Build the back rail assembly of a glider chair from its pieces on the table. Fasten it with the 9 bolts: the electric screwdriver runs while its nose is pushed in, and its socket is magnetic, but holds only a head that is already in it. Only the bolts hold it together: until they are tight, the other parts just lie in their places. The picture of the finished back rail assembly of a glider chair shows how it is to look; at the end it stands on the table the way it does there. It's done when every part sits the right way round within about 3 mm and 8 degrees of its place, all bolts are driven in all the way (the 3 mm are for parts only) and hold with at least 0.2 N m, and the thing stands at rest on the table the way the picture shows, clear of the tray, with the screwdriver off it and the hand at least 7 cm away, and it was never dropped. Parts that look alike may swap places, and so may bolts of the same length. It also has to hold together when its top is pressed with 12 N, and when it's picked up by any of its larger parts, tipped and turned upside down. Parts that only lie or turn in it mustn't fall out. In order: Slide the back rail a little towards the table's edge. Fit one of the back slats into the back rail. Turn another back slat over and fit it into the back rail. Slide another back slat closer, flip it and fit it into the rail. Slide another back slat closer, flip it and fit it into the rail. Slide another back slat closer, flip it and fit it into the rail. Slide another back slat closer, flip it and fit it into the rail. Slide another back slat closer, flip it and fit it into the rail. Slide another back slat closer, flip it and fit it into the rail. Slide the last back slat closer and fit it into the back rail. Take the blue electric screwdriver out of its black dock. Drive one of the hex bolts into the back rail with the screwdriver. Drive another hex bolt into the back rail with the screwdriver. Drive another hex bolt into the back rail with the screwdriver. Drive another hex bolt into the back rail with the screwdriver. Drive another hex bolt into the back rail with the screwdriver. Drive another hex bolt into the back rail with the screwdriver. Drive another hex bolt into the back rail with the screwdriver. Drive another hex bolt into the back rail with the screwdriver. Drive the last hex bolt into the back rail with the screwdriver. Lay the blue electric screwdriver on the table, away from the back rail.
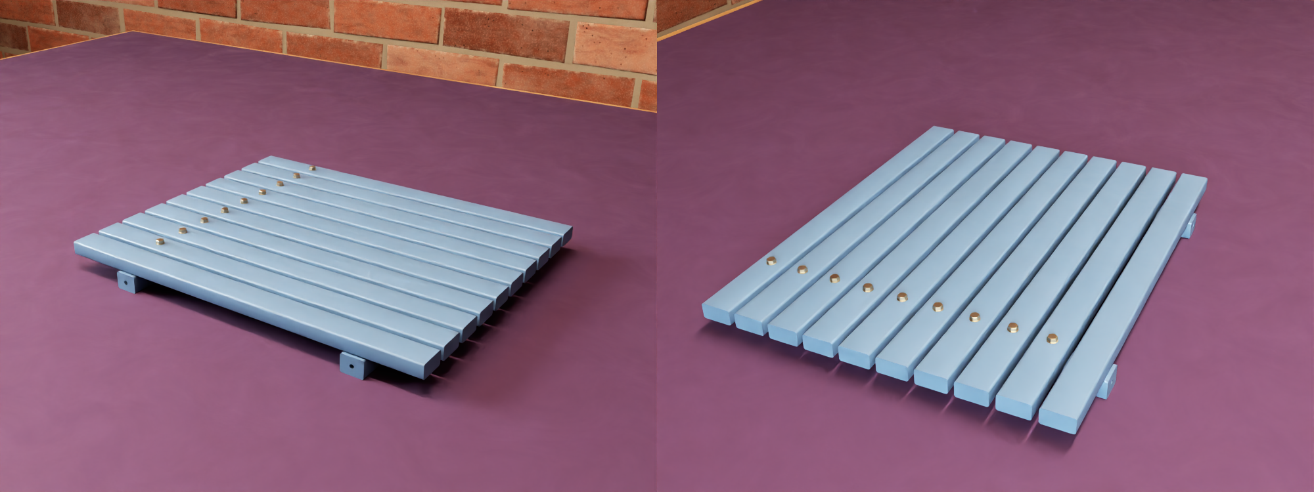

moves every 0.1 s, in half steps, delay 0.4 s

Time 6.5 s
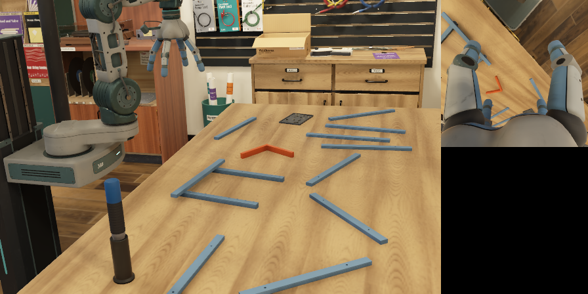C519 R456573694500600500530500595160t500407658i593500658m500593658r407500658e412517641

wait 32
R502502504
R506506508501504502500
R513512516501506502500e505500520
R519518524502508504500
R523526533504512503500e509498540
R530532538504516504500e509498549
R532538542504518504500e512500555
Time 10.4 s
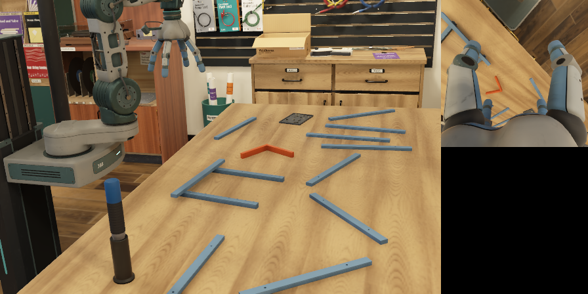C519 R457574695499600500532500595160t500407658i593500658m500593658r407500658e412517642

R538542544504520503500e514502558
R540548540504522503500e513502561
R541554538503524501500e514504563
R541560533503526501500e511506562
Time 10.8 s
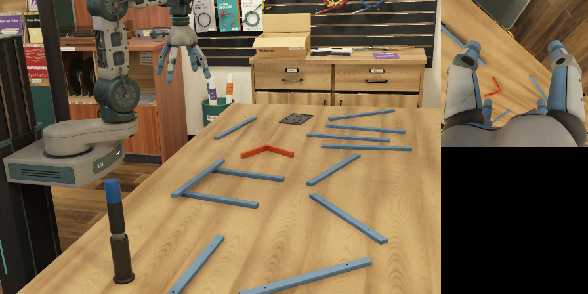C519 R463580703496600503541499591160t500407658i593500658m500593658r407500658e415517650

R539564525502526499500e508506561
R535566516501526497500e506508557
R530568505498526496500e504510552
R527568495498526496500e502510548
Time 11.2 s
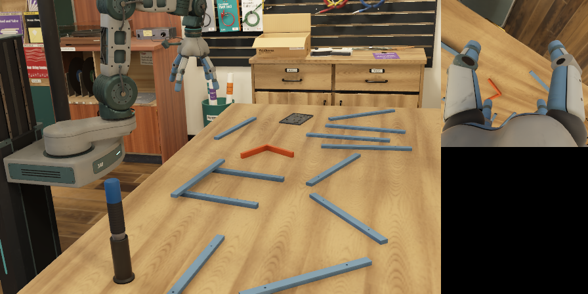C519 R471591711494600506555499583160t500407658i593500658m500593658r407500658e418517663

R521566487496524496500e499510543
R512562480496522496500e498512537
R507558474493520495500e495512530
R504554471493518495500e495512525
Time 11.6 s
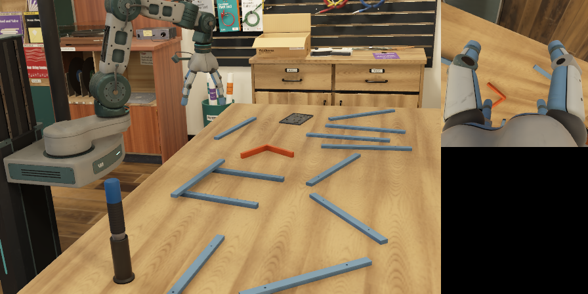C519 R478605714495600507570499572160t500407658i593500658m500593658r407500658e421519675

R499548471494516496500
R497538472494514496500e496510513
R496530475495510498500
R494522483496506497500e494508510
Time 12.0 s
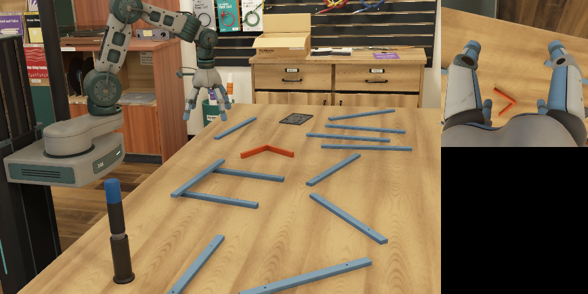C519 R481618710498600504580499560160t500407658i593500658m500593658r407500658e422522683

R498514487497504499500
R499506494
R499502498
hold
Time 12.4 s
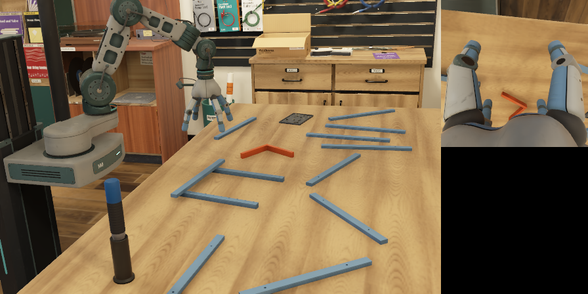C519 R480626704499600501585500553160t500407658i593500658m500593658r407500658e422524685

hold
hold
hold
hold
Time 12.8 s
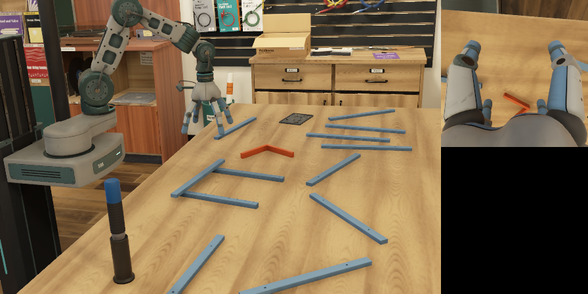C519 R480628703500600500586500551160t500407658i593500658m500593658r407500658e422525686

E492499
E468498
E435496
E404494
E387493
E389493
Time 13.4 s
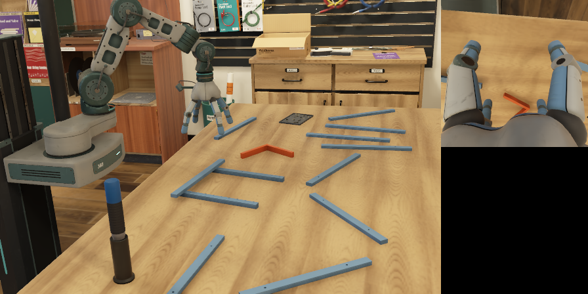C519 R480628703500600500586500552160t500407658i593500658m500593658r407500658e421525686

E410494
E444496
hold
hold
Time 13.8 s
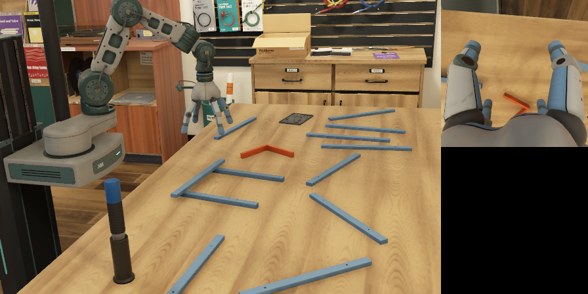C519 R480628703500600500586500552160t500407658i593500658m500593658r407500658e421525686

hold
hold
hold
hold
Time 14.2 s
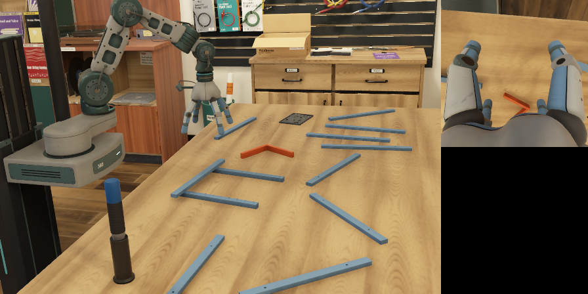C519 R480628703500600500586500552160t500407658i593500658m500593658r407500658e421525686

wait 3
E507500
E526500
E556500
E589500
E617500
E637500
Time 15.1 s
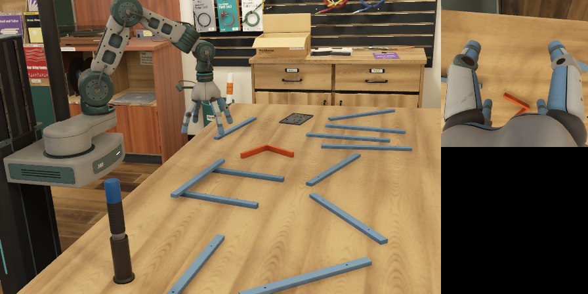C519 R480628703500600500586500552160t500407658i593500658m500593658r407500658e421525686

E647500
E647500
E636500
E614500
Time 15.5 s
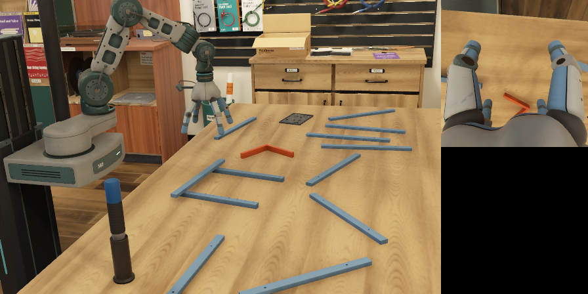C519 R480628703500600500586500552160t500407658i593500658m500593658r407500658e421525686

E584500
E550500
hold
hold
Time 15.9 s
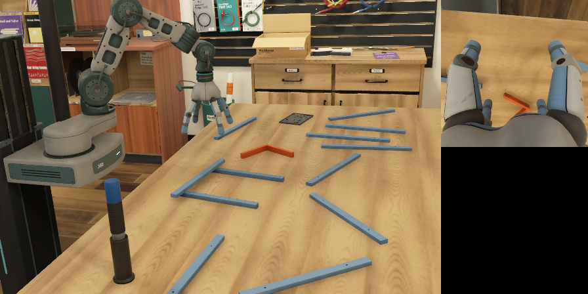C519 R480628703500600500586500552160t500407658i593500658m500593658r407500658e421525686

hold
hold
hold
hold
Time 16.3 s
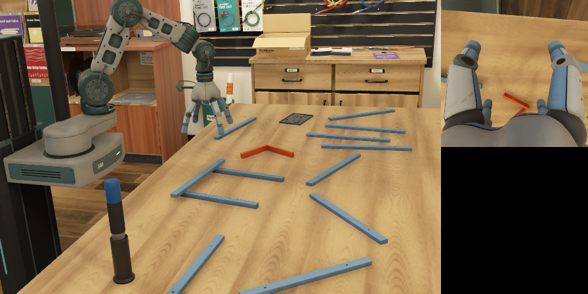C519 R480628703500600500586500552160t500407658i593500658m500593658r407500658e421525686

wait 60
R499500494500496500500t500502501i497500501m500497501r503500501
R498502482500490500500t500507503i489500504m500489504r511500504
R499502464500482500500t500514504i478500506m500478506r522500506
R499504447500472498500t500523505i464500506m500464506r536500506
R495506433500462500500t500520504i468500504m500468504r532500504
R492508420500454500500t500521502i467500500m500467500r533500500
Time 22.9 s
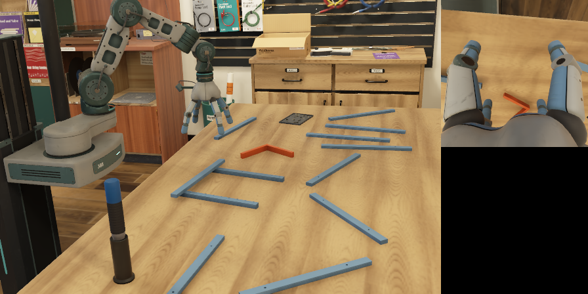C519 R480628703500600500585500552160t500407658i593500658m500593658r407500658e421525686

R494508408500448500500t500509499i486500498m500486498r514500498
R493508400500444500500t500511498i484500496m500484496r516500496
R491508398500442500500t500506498i492500497m500492497r508500497e501494464
R491508398498440500500t500504497i501500497m500501497r499500497
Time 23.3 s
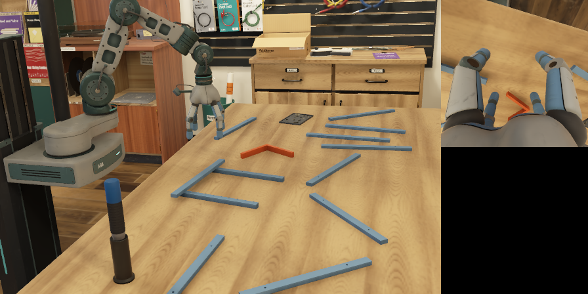C519 R480629693500600500573500568115t500428663i562500664m500562664r438500664e421523681

R491508400498440500500t500487496i509500496m500509496r491500496
R493508400498442500500t500496496
R492508404500446502500t500504497i499500497m500499497r500500497
R491506414500450500500t500508499i496500499m500496499r504500499
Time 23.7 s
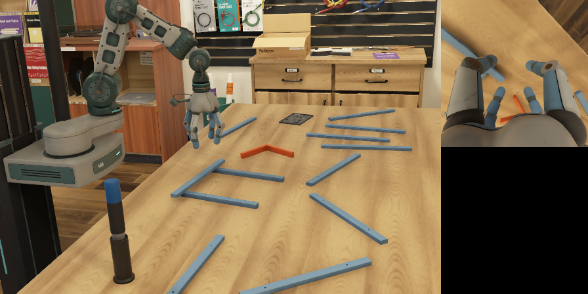C519 R478631672500600501541499591080t500442662i542500662m500542662r458500662e421521673

R495506427498458500500t500511500i494500500m500494500r506500500
R496504441498466500500t500512500i495500500m500495500r505500500
R495506457498474500500t500512500i495500500m500495500r505500500
R496512469500484500500t500512500i495500500m500495500r505500500
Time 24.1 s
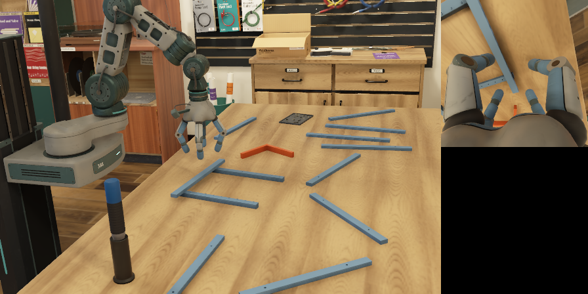C519 R476632652500600501500499600091t500439658i549500658m500549658r451500658e423520664

R498516482500490500500t500505499i490500498m500490498r510500498
R501516492t500513496i476500492m500477492r524500492
R500512498t500519493i469500487m500469487r532500487
R498510500t500501501i506500502m500506502r494500502
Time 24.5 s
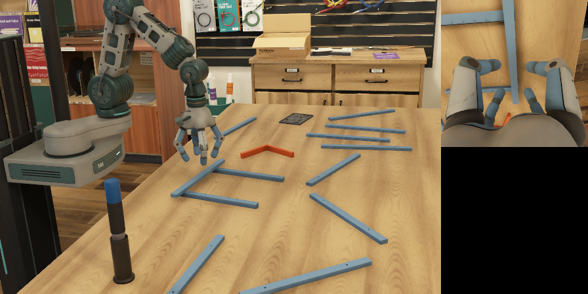C519 R475633639500600501473499596070t500453658i542500658m500542658r458500658e425520658

hold
R500502500
hold
hold
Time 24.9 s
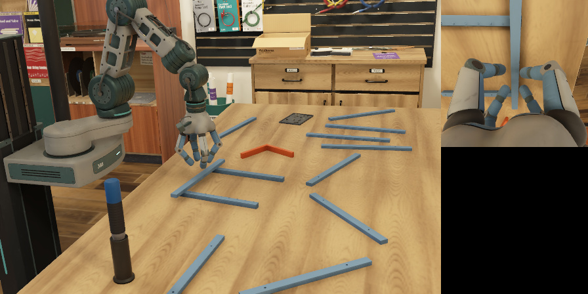C519 R475637636500600501469499595036t500468654i522500652m500522652r478500652e428521656

Ri501500500m500501500r499500500
hold
hold
hold
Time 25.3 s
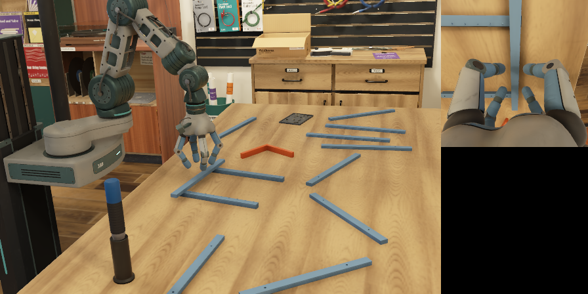C519 R475637636500600501469499595057t500462657i537500658m500537658r462500658e428521655

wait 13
R500504500
R498514500
R498524500
R500532500
R500534500
R500530500
R500522500
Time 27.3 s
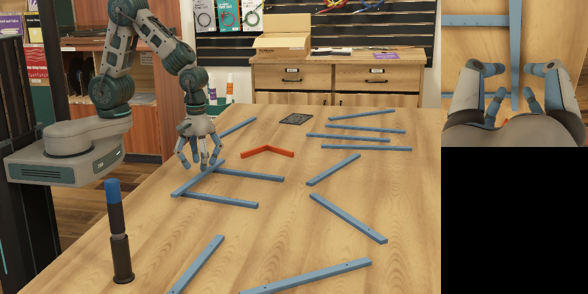C519 R475639636500600501469499595058t500462657i538500658m500538658r462500658e429521655

R500516500
R498512500
R500508498
R500506498
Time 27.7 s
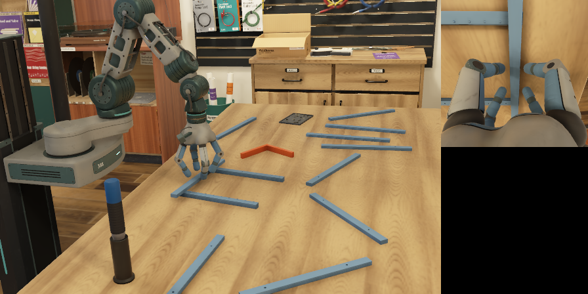C519 R475645636500600501469499595058t500462657i538500658m500538658r462500658e434523653

hold
hold
hold
hold
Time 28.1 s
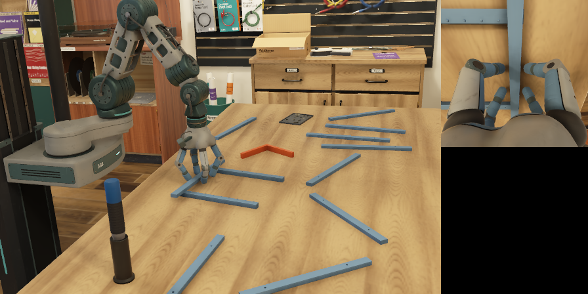C519 R475648636500600501469499595058t500462657i538500658m500538658r462500658e436524652

hold
Rt500505500i495500500m500495500r505500500
hold
Rt500505500i495500500m500495500r505500500
Rt500505500i495500500m500495500r505500500
Rt500505500i495500500m500495500r505500500
Rt500505500i495500500m500495500r505500500
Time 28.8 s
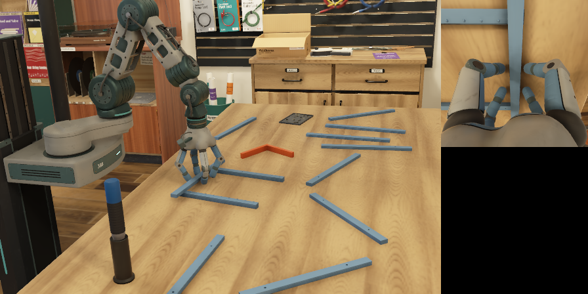C519 R475649636500600501469499595056t500462658i538500658m500538658r462500658e436524652

Rt500505500i495500500m500495500r505500500
Rt500505500i495500500m500495500r505500500
R500500500t500505500i499500500m500499500r505500500
Rt500500499r505500500
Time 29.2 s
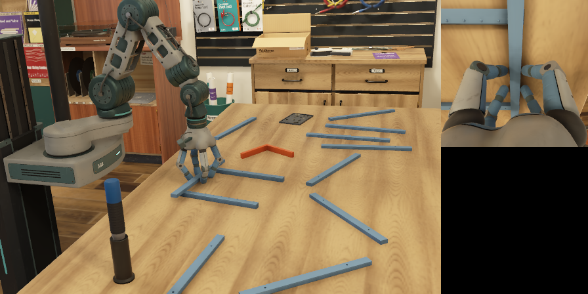C519 R475649636500600501469499595043t500469658i531500658m500531658r468500658e436524652

Rt500503499i494500498m500494498r504500499
Rt500506497i488500495m500488495r508500496
Rt500510496i483500493m500483493r513500493
hold
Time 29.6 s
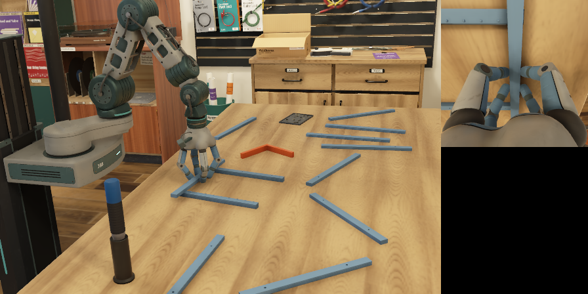C519 R475649636500600501469499595036t500474658i529500658m500529658r474500658e436524652

hold
Ri486500494
hold
R500498500
R498496502
R496494503
R491494507
R485496510
R478498515498498500500e481498520
R471498520
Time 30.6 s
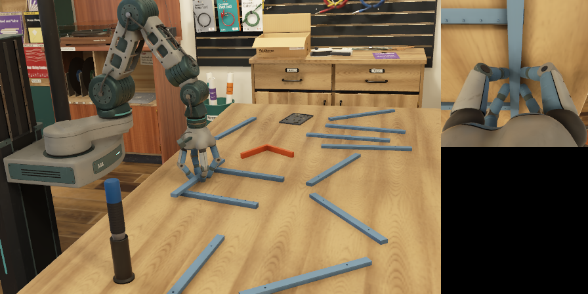C519 R475648636500600500469499595032t500476657i526500657m500526657r475500657e436524652

R464498526500496500500m501486494
R464498526
R464498526500496500500e470498526
R469498524
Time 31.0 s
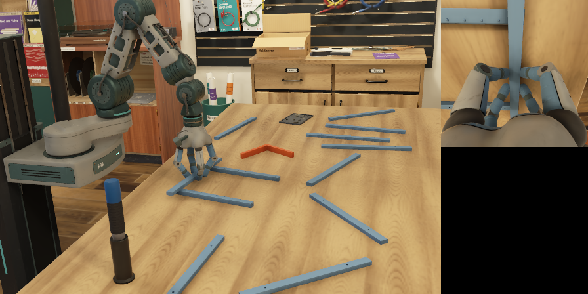C519 R471648639500600500469500595031t500476657i526500657m500526657r475500657e433523654

R473498519500496502500
R482500512e484502514
R487500508
R489498509
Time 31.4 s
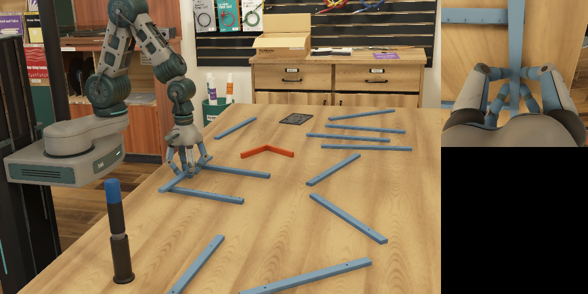C519 R464648644500600500467500594031t500476657i526500657m500526657r475500657e428522659

R494498503
R496500501e493504507
R498502502
R500504502t500505498i492500497m500492497r508500497
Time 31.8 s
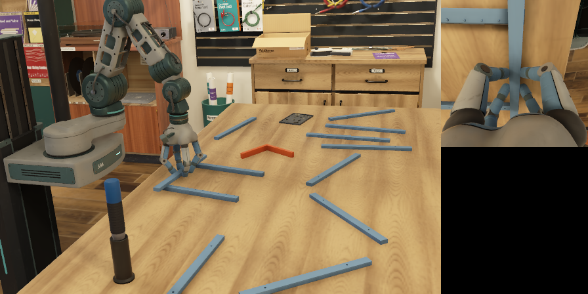C519 R460648647499600500466500594031t500476657i526500657m500526657r475500657e424522662

R502504498t500501500i499500500m500499500r501500500
R500502498t500498500i502500500m500502500r498500500
hold
hold
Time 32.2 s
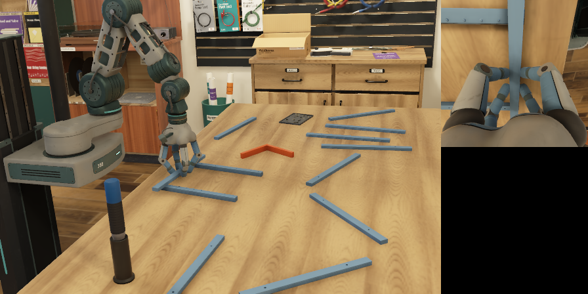C519 R459648647499600500466500594031t500476657i526500657m500526657r475500657e423523663

hold
Rt500493500i507500500m500507500r493500500
Rt500491500i508500500m500508500r491500500
Rt500491500i508500500
Rt500497500i502500500m500502500r497500500
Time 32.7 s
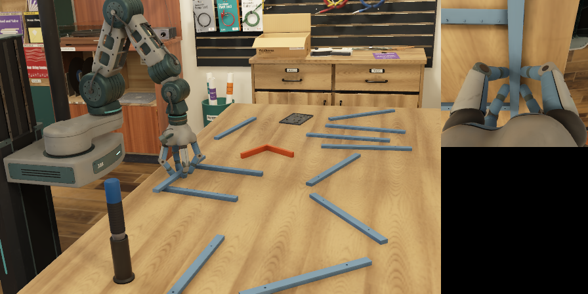C519 R459649647499600500465500594036t500473657i529500657m500529657r473500657e423523663

Rt500496500i503500500m500504500r496500500
R500496500m500503500
hold
hold
